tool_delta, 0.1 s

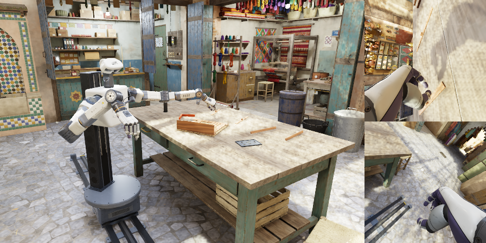R -253 426 1186, 0 100 0, 78 0 -63, 21, tips 15 22 125, 15 72 125, 7 43 75, -10 40 66, -21 39 59. L 286 559 2303, 24 82 52, -91 1 42, 0, tips 17 -37 120, 18 -58 120, 7 -45 62, -10 -44 55, -22 -42 51. Base. Camera 609, 0 28 96, 100 1 0

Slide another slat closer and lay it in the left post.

R500500500500500500499t500500500i500500500m500500500r500500500l500500500 L509501517500500502500t500501500i500500500m500500500r500500500l501500499
